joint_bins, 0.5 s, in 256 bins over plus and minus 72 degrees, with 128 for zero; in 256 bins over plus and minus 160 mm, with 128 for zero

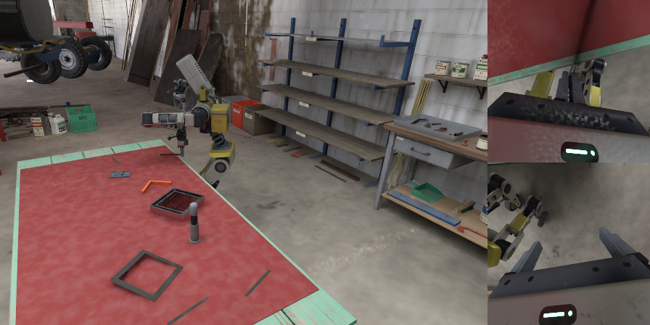R joints 136 84 -110 126 -71 107 -1, 300 -340 239, 0 0 -100, 71 -71 0, 110. L joints 91 16 -120 138 -112 69 133, 199 59 5, 0 0 -100, 12 -99 0, 4. Torso joints 331. Base. Camera -336 2150 894, 4 -91 -40, -100 -6 3

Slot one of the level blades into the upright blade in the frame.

128 128 128 128 128 128 128 255 131 132 130 128 133 127 122 16 128 128 128 128
